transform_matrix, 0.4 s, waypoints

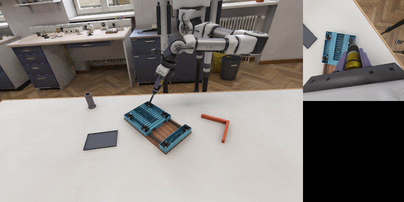R 563 -192 172, -18 -38 -91, -92 40 2, 33. Base. Camera 1264 -155 573, -81 -9 -58, -5 100 -8
matrix: -0.359 -0.915 -0.183 0.563 -0.832 0.403 -0.381 -0.192 0.422 0.015 -0.906 0.172; gripper: 0.033
base: 0.000 0.000 0.000

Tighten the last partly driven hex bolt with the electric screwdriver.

matrix: -0.452 -0.886 -0.101 0.564 -0.860 0.463 -0.214 -0.212 0.237 -0.010 -0.972 0.207; gripper: 0.000
